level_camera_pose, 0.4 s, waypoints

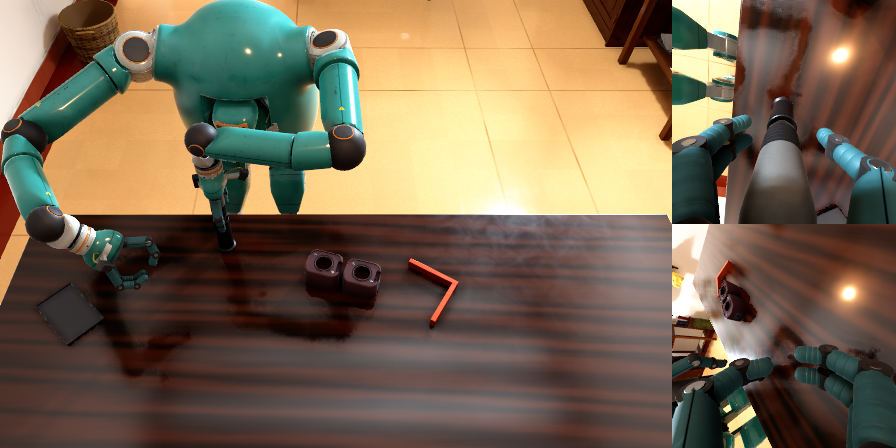R -396 1025 709, 70 71 3, -58 59 -56, 20, tips 0 -19 130, 12 18 131, -12 18 131. L -271 1042 891, 2 100 0, 16 0 -99, 71, tips 0 45 145, 12 -43 146, -12 -43 147. Base. Camera 1935, 1 77 64, 100 -1 0
R401756427570571503442559444020t500500500i500500500m500500500 L432761473502600500516500401071t500500500i500500500m500500500 B500500500

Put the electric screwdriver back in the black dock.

L432743473502600500516500401072
